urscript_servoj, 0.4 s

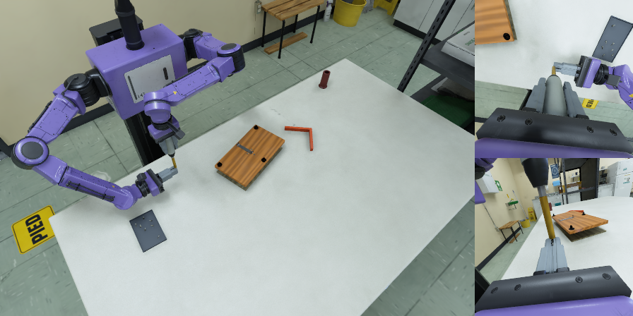R joints 88 61 47 106 39 -62 51, 401 -109 102, 0 100 -4, 100 0 0, 3. L joints 106 3 88 89 -39 -109 -60, 402 -100 245, 1 1 -100, -2 -100 -1, 32. Torso joints 714. Base. Camera 1097 -345 1088, -47 38 -79, 63 78 0
servoj([1.5368, 1.0609, 0.8130, 1.8462, 0.6894, -1.0794, 0.8977]) # right
rq_move(248) # right
servoj([1.8580, 0.0477, 1.5372, 1.5616, -0.6851, -1.8945, -1.0468]) # left
rq_move(169) # left
set_torso([0.714])
set_base([0.000, 0.000, 0.0000])

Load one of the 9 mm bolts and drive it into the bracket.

servoj([1.5353, 1.0611, 0.8154, 1.8473, 0.6930, -1.0836, 0.8977]) # right
rq_move(239) # right
servoj([1.8639, 0.0522, 1.5396, 1.5646, -0.6792, -1.8940, -1.0480]) # left
rq_move(255) # left
